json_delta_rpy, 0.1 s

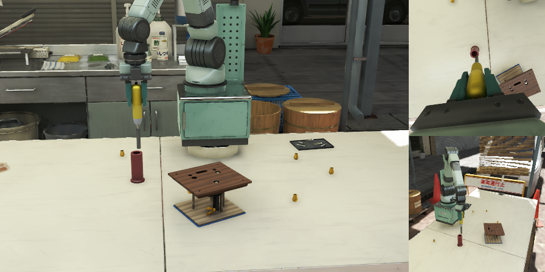R 275 -271 276, 0 0 -100, -3 100 0, 35. Camera 1838 -211 707, -94 9 -33, 9 100 1

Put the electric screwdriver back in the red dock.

{"arm": {"position": {"x": -2.9, "y": -2.4, "z": -0.5}, "rotation": {"roll": 0.0, "pitch": 0.0, "yaw": 0.7}, "grip": 0.26}}
